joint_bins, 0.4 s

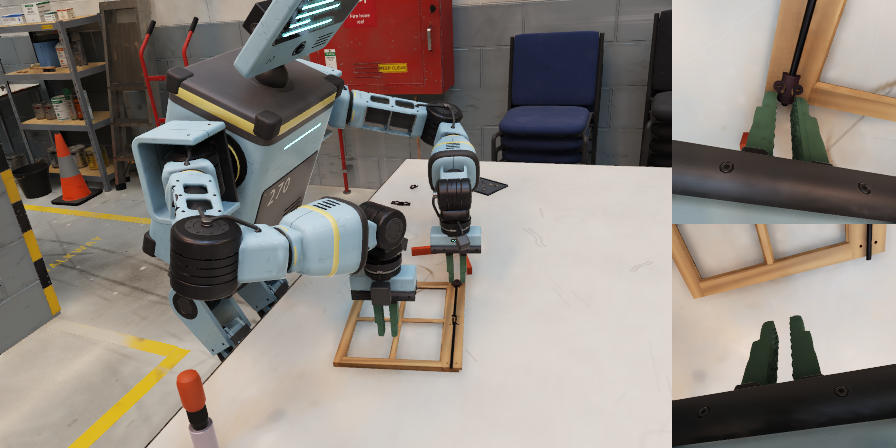R joints 114 56 -103 121 -97 79 -36, 420 -251 113, 0 0 -100, 98 20 0, 13. L joints 98 28 -97 101 -108 79 -3, 457 103 23, 0 0 -100, -98 -20 0, 15. Torso joints 420. Base. Camera 775 -1096 755, -41 81 -42, 91 41 -11

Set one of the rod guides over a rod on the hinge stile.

128 128 128 128 128 128 128 30 128 128 128 128 128 128 128 69 128 128 128 128
